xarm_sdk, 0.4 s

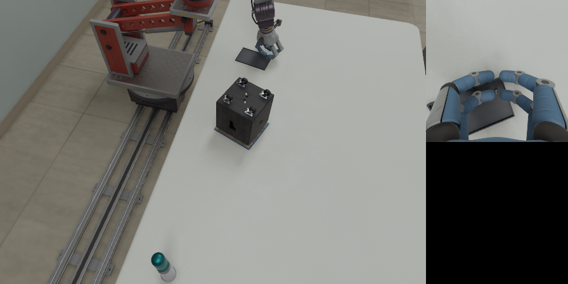R 725 -250 19, 22 14 -97, 87 -47 13, 7, tips 19 -11 131, 18 12 131, -18 11 130, -18 -11 130. Base. Camera 770 -1397 1001, -15 52 -84, 96 27 0
arm.set_servo_cartesian([725.0, -249.6, 18.7, 172.4, -12.9, 63.3])
arm.set_gripper_position(45)
arm.move_thumb(18.8, -11.1, 130.9)
arm.move_index(18.4, 11.6, 130.8)
arm.move_middle(-18.4, 11.1, 130.4)
arm.move_ring(-18.4, -11.4, 130.4)
base.move(0.0, 0.0, 0.0)

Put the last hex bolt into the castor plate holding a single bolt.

arm.set_servo_cartesian([724.3, -249.3, 16.5, 172.8, -12.6, 63.9])
arm.set_gripper_position(43)
arm.move_thumb(18.4, -10.6, 130.9)
arm.move_index(18.4, 11.7, 130.7)
arm.move_middle(-18.4, 11.2, 130.4)
arm.move_ring(-18.4, -11.5, 130.4)
